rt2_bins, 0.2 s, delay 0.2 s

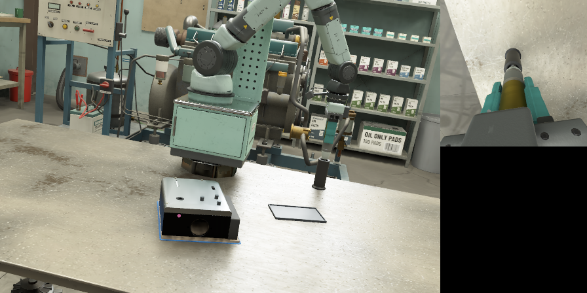R -22 380 177, 0 0 -100, 100 6 0, 33. Camera 1536 284 501, -95 -16 -26, -20 97 14

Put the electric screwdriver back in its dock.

0 128 128 124 128 128 128 254
